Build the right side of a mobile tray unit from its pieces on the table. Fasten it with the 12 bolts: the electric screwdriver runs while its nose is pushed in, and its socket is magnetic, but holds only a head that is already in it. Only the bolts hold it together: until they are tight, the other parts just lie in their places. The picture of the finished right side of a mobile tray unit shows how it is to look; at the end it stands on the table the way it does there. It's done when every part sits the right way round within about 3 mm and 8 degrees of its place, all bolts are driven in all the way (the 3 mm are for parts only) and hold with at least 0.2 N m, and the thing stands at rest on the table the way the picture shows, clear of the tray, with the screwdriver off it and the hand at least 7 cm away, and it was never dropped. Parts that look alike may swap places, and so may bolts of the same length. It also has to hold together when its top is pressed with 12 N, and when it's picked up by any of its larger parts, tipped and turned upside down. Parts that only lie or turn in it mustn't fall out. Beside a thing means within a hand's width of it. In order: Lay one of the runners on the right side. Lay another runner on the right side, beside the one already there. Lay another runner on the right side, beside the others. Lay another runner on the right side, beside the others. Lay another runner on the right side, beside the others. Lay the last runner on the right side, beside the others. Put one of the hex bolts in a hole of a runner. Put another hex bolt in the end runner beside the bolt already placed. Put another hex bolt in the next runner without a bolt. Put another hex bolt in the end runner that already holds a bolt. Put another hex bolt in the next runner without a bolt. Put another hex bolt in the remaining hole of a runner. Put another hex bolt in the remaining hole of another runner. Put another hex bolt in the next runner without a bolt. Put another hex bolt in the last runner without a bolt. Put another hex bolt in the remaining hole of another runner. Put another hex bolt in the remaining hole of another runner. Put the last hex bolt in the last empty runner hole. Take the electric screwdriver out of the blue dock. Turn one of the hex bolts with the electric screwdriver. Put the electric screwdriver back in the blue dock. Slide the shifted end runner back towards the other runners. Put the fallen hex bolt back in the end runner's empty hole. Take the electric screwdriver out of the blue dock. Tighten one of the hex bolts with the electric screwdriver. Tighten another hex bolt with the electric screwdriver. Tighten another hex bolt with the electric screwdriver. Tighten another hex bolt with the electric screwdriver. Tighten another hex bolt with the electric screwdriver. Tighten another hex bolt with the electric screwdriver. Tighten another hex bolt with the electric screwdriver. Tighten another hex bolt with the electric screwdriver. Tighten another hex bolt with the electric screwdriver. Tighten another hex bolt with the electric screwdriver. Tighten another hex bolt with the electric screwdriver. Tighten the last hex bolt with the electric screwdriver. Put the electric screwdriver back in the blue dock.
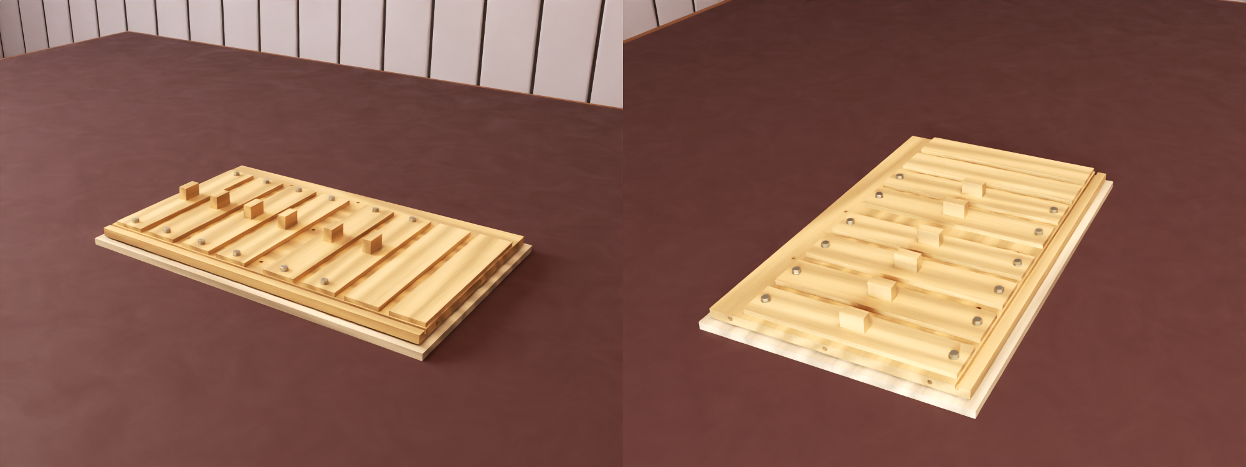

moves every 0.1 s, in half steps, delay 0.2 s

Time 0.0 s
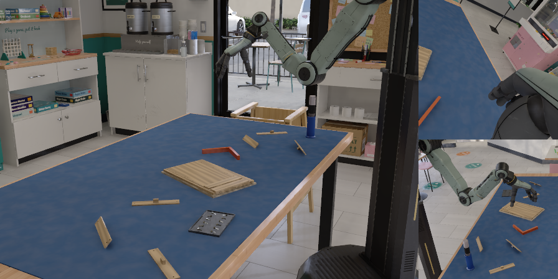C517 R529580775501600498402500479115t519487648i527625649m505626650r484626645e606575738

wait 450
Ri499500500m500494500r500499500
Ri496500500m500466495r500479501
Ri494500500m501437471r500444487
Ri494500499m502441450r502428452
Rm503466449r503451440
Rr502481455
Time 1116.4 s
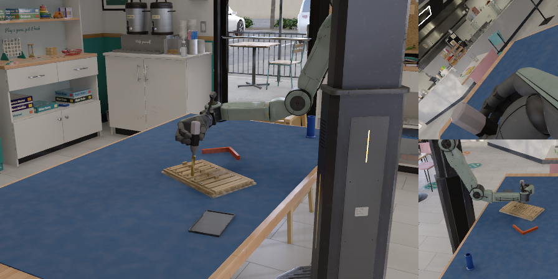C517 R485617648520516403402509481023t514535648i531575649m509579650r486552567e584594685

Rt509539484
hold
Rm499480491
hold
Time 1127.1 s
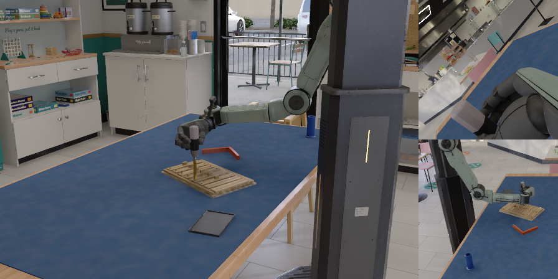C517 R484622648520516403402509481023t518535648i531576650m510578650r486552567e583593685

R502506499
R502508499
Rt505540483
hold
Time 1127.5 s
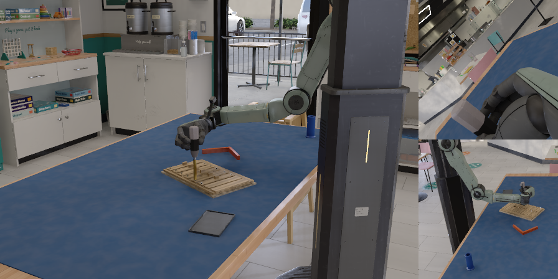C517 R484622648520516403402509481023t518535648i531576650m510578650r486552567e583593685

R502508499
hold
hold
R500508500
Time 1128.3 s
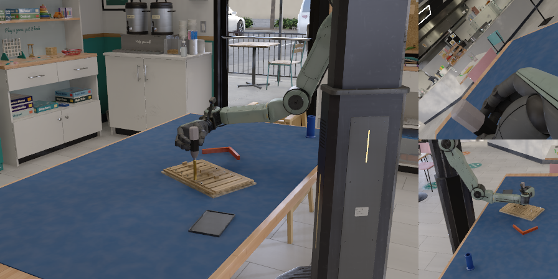C517 R484622648520516403402509481023t518535648i531576650m510578650r486552567e582593685

hold
hold
R500508500
hold
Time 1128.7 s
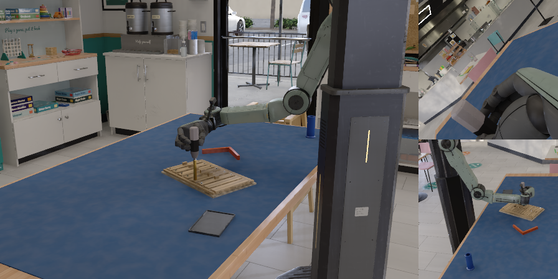C517 R484623648520516403402509481023t518535648i531576650m510578650r486552567e583593685

R502508499
hold
R502508499
hold
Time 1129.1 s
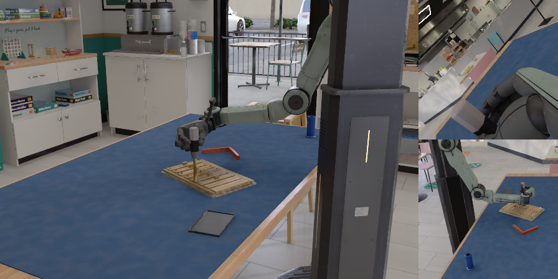C517 R484623648520516403402509481023t518535648i531576650m510578650r486552567e582593685

hold
R502508499
hold
hold
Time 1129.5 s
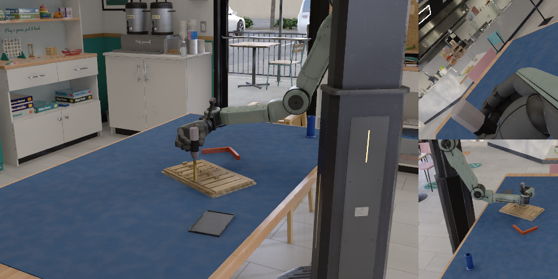C517 R484623648520516403402509481023t518535648i531576650m510578650r486552567e582593685

R500510500
hold
R502508499t504540483
hold
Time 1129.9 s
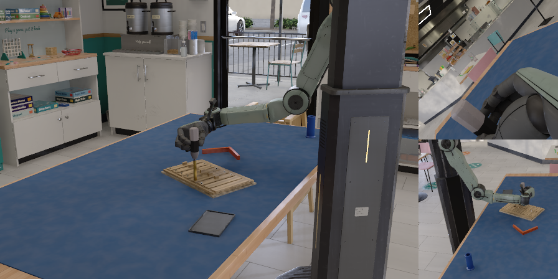C517 R484623648520516403402509481023t518535648i531576650m510578650r486552567e582593685

R500508500t504537485i497478492m497479490
hold
Rt504538484i497479492
hold
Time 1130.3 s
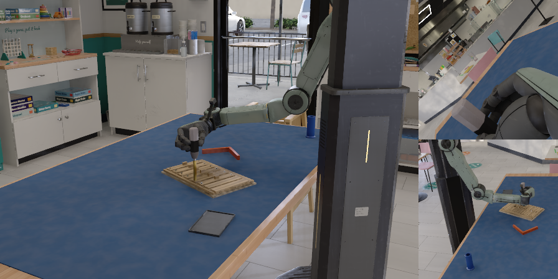C517 R484623648520516403402509481023t518536648i531577650m509579650r486552567e582593685

R502510499
hold
hold
hold
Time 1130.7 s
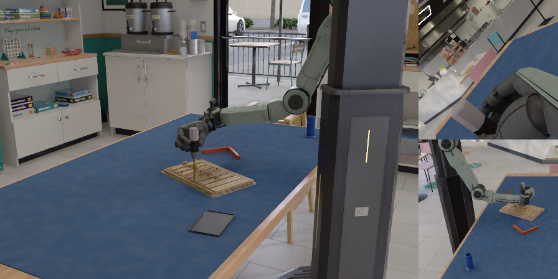C517 R484623648520516403402509481023t518535648i531576650m509579650r486552567e582593685

hold
hold
hold
hold
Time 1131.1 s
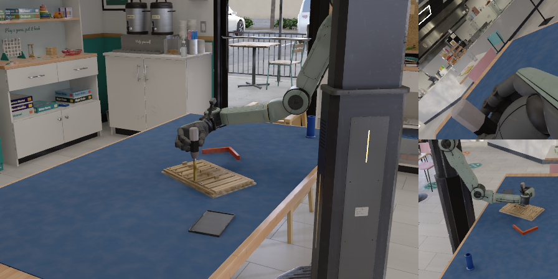C517 R484623648520516403402509481023t518535648i531576650m509579650r486552567e582593685

hold
hold
hold
hold
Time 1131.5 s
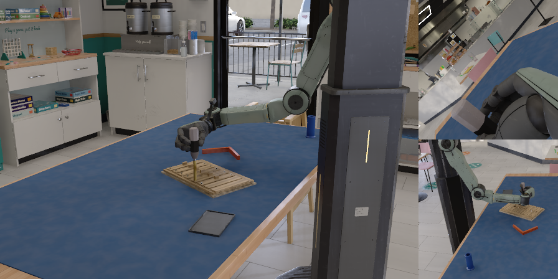C517 R484623648520516403402509481023t518535648i531576650m509579650r486552567e582593685

hold
hold
R493508503498500492500
R479508508494500483500
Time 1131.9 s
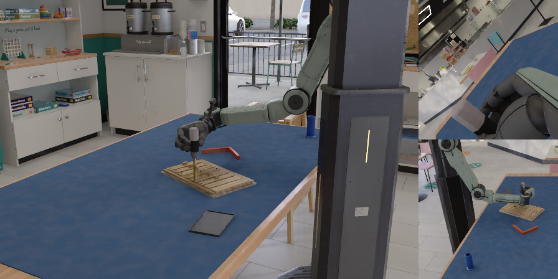C517 R484623648520516403402509481023t518535648i531576650m509579650r486552567e582593685

R470510512491500476500
R465512515491500471500
R465514515490500469500m499481492
R467514514491500471500
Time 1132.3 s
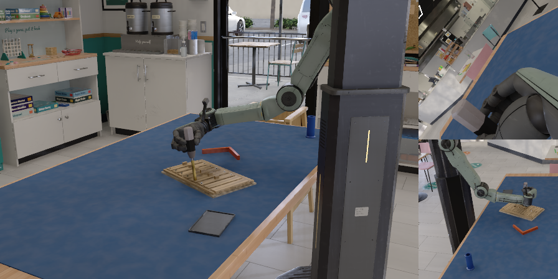C517 R479623650522507403404520480023t518535648i531576650m509578650r486552567e576590687

R475514512493500477500
R482510509496500482500t503539484
R491500504497500490500
R498490501
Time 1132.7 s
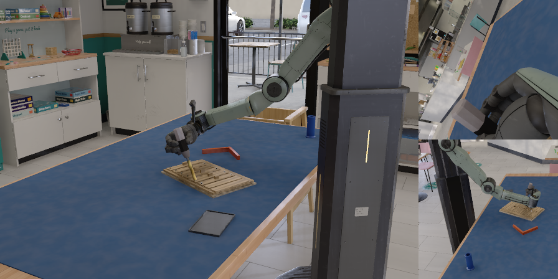C517 R473625653522495403410537478023t518535648i531576650m510578650r486552567e563582692

R504484498504500503500
R505480497503500507500t505539484
R509478500504500513500m498479491
R513476505508500521500t509538484
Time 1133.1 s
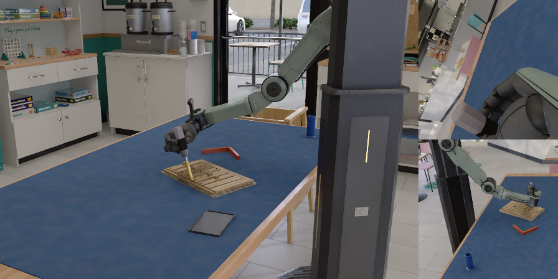C517 R473623653522495403410538478022t514536648i531575649m510580650r486552567e563582692

R515476508510500526500
R515480513511500528500
R511488515510500526500
R509492514509500523500t509539484
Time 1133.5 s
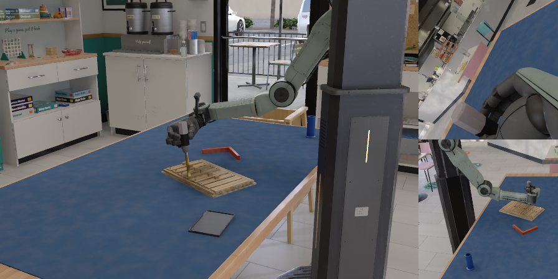C517 R475619654522506403405525480022t514536648i531575649m510579650r486552567e570587690

R507494510505500515500
R503496505503498510500
R502498504
Rt509539484
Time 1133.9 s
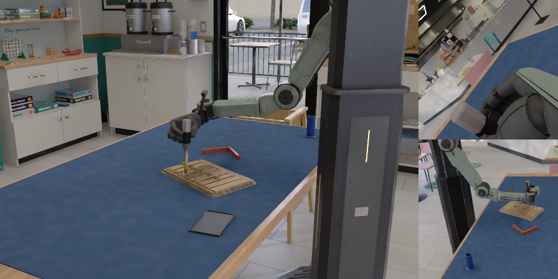C517 R477617657520516403402511481022t515535648i531575649m510579650r486552567e575589690

hold
hold
hold
hold
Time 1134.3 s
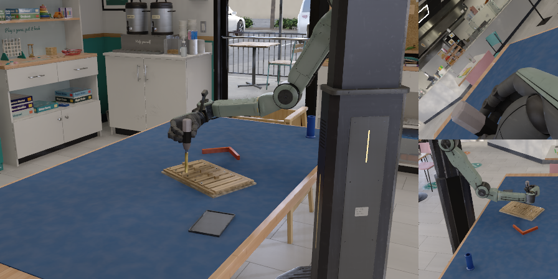C517 R477617657521516404402510481023t516535648i531575649m510579650r486552567e574589690

hold
Rt509539484
hold
hold
hold
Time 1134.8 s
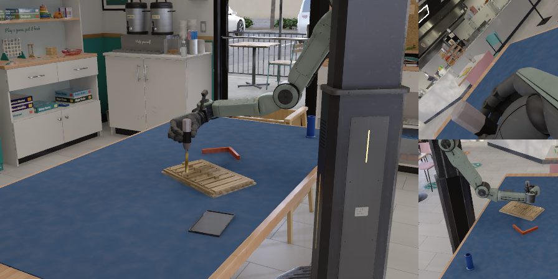C517 R477617657521516404402511481023t516535648i531575649m510579650r486552567e574589690

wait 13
Rt508540483
hold
hold
hold
hold
hold
hold
hold
hold
Rt509540483
hold
hold
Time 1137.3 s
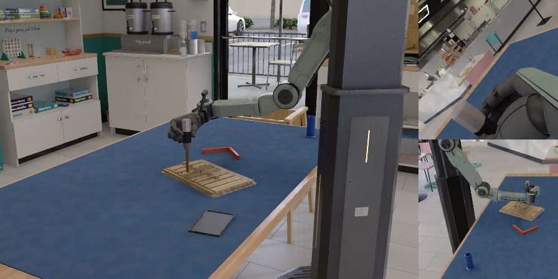C517 R477617657521516404402511481023t517535648i531576649m510578650r486552567e574589690

hold
Rt507540483
hold
hold
hold
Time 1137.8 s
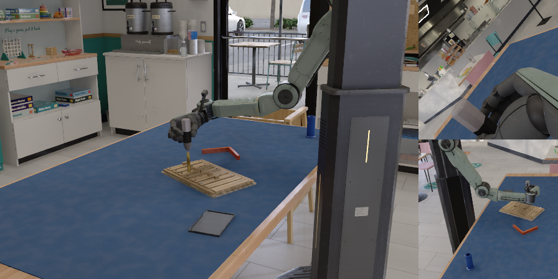C517 R477617657521516404402511481023t518535648i531576649m510578649r486552567e574589690

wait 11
R498504501t506540483i497481493m497481492
R494510501
R494508501
hold
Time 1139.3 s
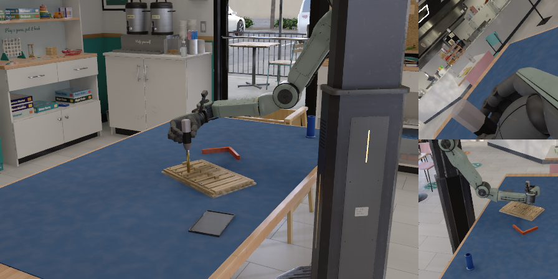C517 R477618657521516404402511481023t517535648i531576649m508578650r486552567e574588690

R500500500
hold
hold
hold
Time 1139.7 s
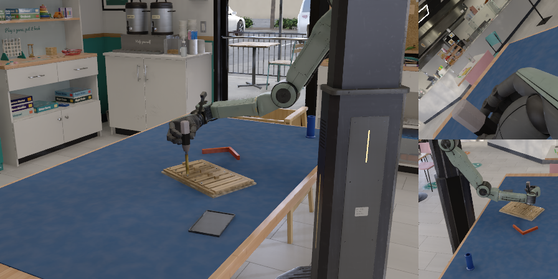C517 R476619657521516404402510481023t517535648i531576649m508578650r486552567e572588691

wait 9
R502502499
R502504499
R500506500
R500504500
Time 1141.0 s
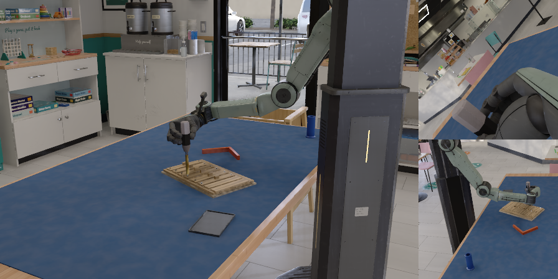C517 R476620657521516404402510481023t517535648i531576649m508578650r486552567e572588691

hold
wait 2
R500502500
hold
hold
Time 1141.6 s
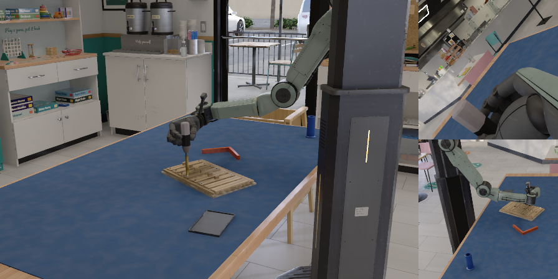C517 R476620657521516404402510481023t517535648i531576649m508578650r486552567e572587691

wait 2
R502506499
hold
R501506502
R500506500
R500508500
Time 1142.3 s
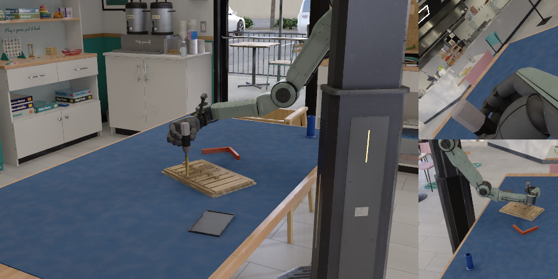C517 R476621657521516404402510481023t517535648i531576649m508578650r486552567e572587691

R502508499502500499500
hold
hold
R500508500
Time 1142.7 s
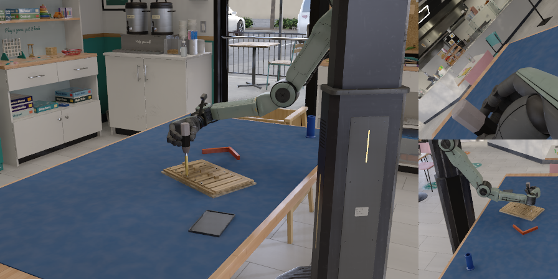C517 R476621657521517404402510481023t518535648i531576649m508578650r486552567e572587691

R500508500
hold
R502506499t506540483
R502508499
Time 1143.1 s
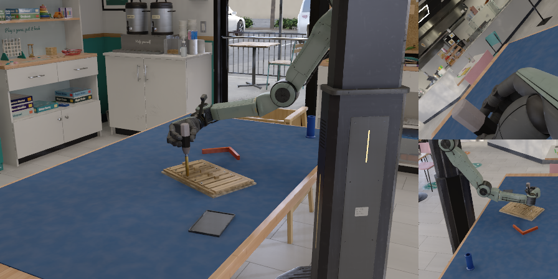C517 R476622657521517404402510481023t518535648i531576649m508578650r486552567e572587691

hold
hold
R500508500
hold
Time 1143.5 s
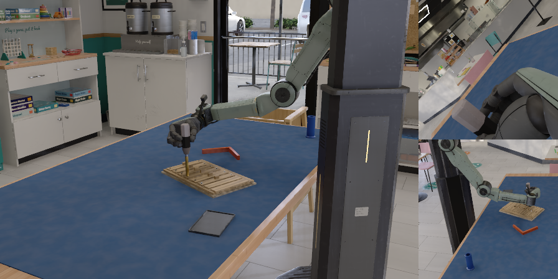C517 R476622657521516404402510481023t518535648i531576649m508578650r486552567e571587691

hold
R502508499
hold
R500508500
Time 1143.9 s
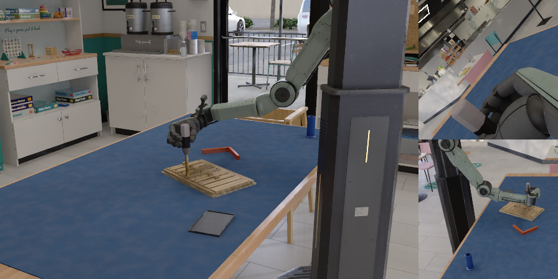C517 R476622657521516404402510481023t518535648i531576649m508578650r486552567e571587691

R500508500
hold
R502508499
R502510499t505540483
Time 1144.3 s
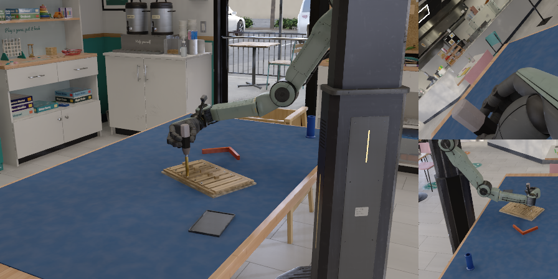C517 R476622657521516404402510481023t518535648i531576649m508578650r486552567e571587691

hold
hold
hold
hold
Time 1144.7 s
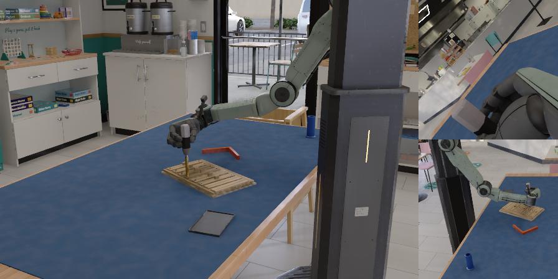C517 R476623657521516404402510481023t518535648i531576649m508578650r486552567e571587691

hold
hold
hold
R500510500
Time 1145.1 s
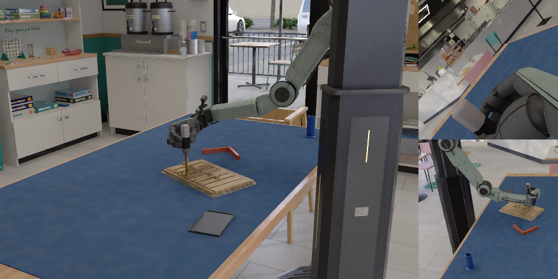C517 R476623657521517404402510481023t518535648i531576649m508578650r486552567e571587691

hold
R502508499
R502508499
hold
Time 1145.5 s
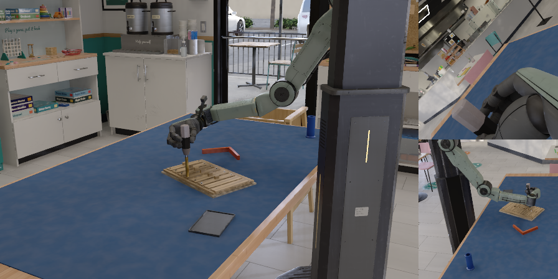C517 R476623658521516404402510481023t518535648i531576649m508578650r486552567e571587691

hold
R500510500
hold
R502508499
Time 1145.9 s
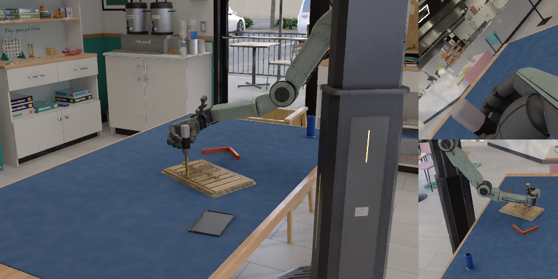C517 R476623657521516404402510481023t518535648i531576649m508578650r486552567e571587691

hold
R502510499
Rt505538484i496479492m499479489
Rm499479490
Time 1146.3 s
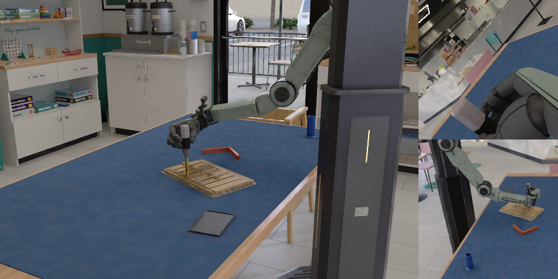C517 R476623657521516404402510480023t518537648i532577650m508580651r486552567e571587691

hold
Ri497480493
hold
hold
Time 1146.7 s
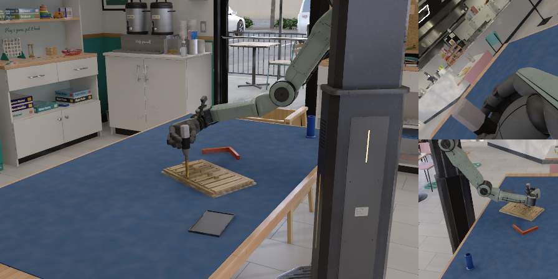C517 R476623657521516404402510481023t518536648i531577650m509579650r486552567e571587691

R500510500
hold
hold
R502510499
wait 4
Rt504539484
hold
